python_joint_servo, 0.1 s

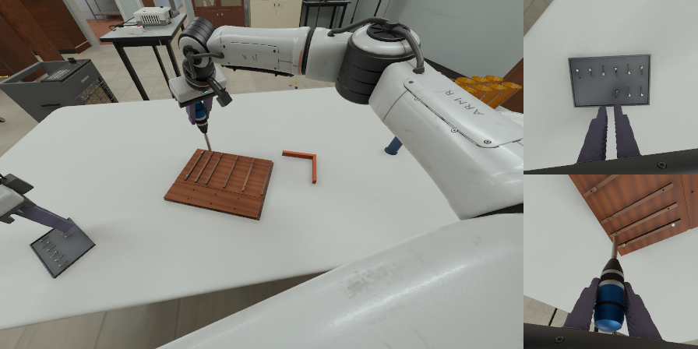R joints 99 10 -97 62 -97 63 -144, 687 -8 178, 49 18 -85, -34 94 0, 37. L joints 61 58 -55 83 77 -97 -26, 502 398 57, 1 -6 -100, 72 69 -3, 12. Torso joints 288. Base. Head -20 50. Camera 142 -26 492, 60 -22 -77, -34 -94 0
right.servo_j([1.728, 0.172, -1.699, 1.074, -1.698, 1.093, -2.521])
right.gripper.move(0.037)
left.servo_j([1.071, 1.012, -0.954, 1.457, 1.343, -1.686, -0.458])
left.gripper.move(0.012)
torso.move(0.288)
base.move(0.000, 0.000, 0.000)
head.move(-0.348, 0.874)

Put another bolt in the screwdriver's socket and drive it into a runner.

right.servo_j([1.731, 0.173, -1.698, 1.078, -1.698, 1.095, -2.518])
right.gripper.move(0.027)
left.servo_j([1.062, 1.002, -0.982, 1.440, 1.296, -1.673, -0.546])
